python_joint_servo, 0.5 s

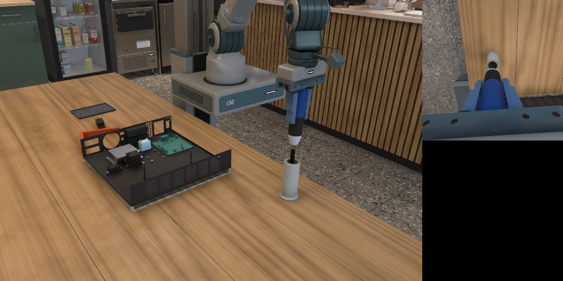R joints 14 39 -14 78 10 64 -31, 612 -230 979, 0 0 -100, 3 -100 0, 32. Torso joints 500. Base. Camera 1146 -868 1304, -72 54 -43, 59 81 0
arm.servo_j([0.244, 0.687, -0.242, 1.355, 0.167, 1.120, -0.540])
arm.gripper.move(0.032)
torso.move(0.500)
base.move(0.000, 0.000, 0.000)

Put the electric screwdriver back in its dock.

arm.servo_j([0.247, 0.735, -0.231, 1.404, 0.173, 1.024, -0.543])
arm.gripper.move(0.022)
